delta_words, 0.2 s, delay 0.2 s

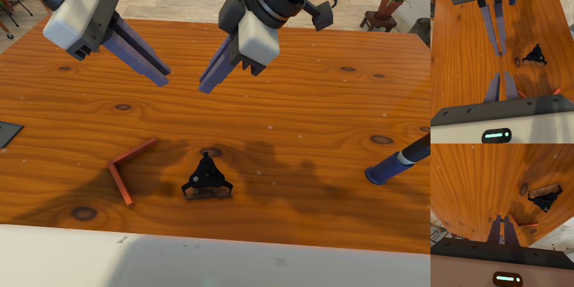R -18 259 313, -49 85 17, -3 18 -98, 11. L -106 245 321, 51 85 12, -8 18 -98, 15. Base. Head 4 57. Camera 452, 0 84 55, 100 0 0

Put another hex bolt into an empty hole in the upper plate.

R right 24 up 26 near 48 tipaway 6 ccw 24 tipright 10 close 11 L left 96 up 2 away 9 tipaway 4 cw 5 tipleft 6 open 5
